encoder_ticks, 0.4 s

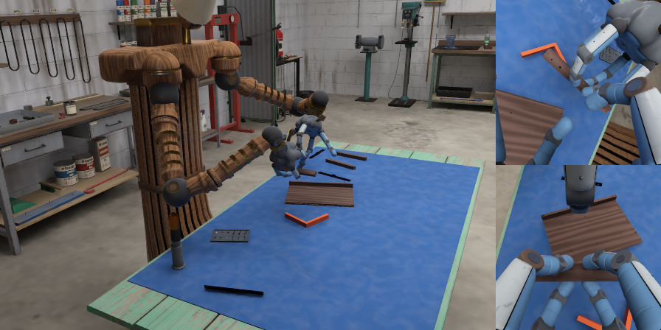R joints 54 46 -78 120 79 -81 102, 570 -6 187, 0 70 -71, 71 -50 -49, 27, tips 0 -24 178, 23 -1 178, -2 23 178, -23 2 178. L joints 60 64 -83 121 94 -72 147, 571 66 243, -1 -69 -72, 0 -72 69, 32, tips 0 26 163, 146 0 158, 0 -26 163, -146 0 158. Torso joints 303. Base. Camera 1346 -1688 866, -48 81 -33, 86 50 -3
2657,2568,1161,3414,2943,1121,3203,27,0,-24,178,23,-1,178,-2,23,178,-23,2,178,2725,2772,1108,3429,3117,1224,3716,32,0,26,163,146,0,158,0,-26,163,-146,0,158,303,0,0,2048

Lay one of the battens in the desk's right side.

2661,2564,1156,3412,2940,1123,3197,12,-1,-17,175,14,6,174,6,14,173,-14,-6,174,2717,2745,1080,3427,3080,1252,3720,33,0,26,163,146,0,158,0,-26,162,-146,0,158,306,0,0,2048
